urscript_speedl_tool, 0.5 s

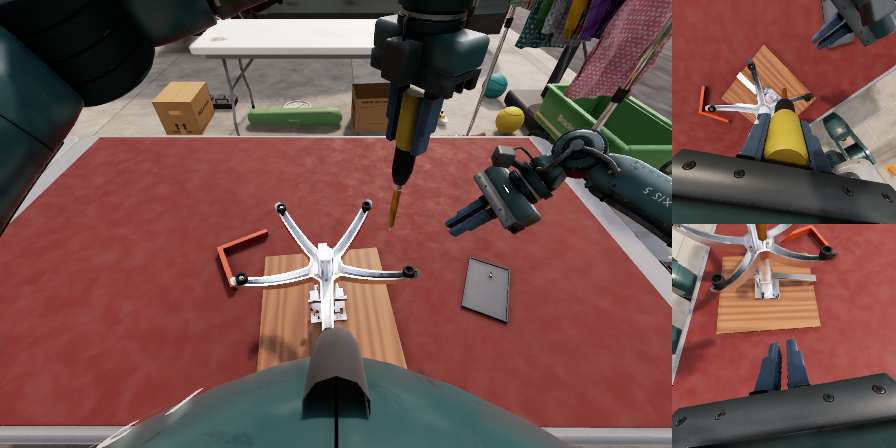R 222 401 366, -66 75 -1, -19 -16 97, 9. L 91 197 335, -1 100 0, 60 0 -80, 34. Base. Head 0 47. Camera 604, 0 73 68, 100 0 0

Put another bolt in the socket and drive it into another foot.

speedl(in_tool([-0.198, -0.017, -0.042, 0.28, -0.54, -0.75]), a=5) # right
rq_move(234) # right
speedl(in_tool([-0.019, 0.065, -0.001, 0.00, 0.00, -1.07]), a=5) # left
rq_move(255) # left
set_base([0.000, 0.000, 0.000])
set_head([0.00, 0.00])
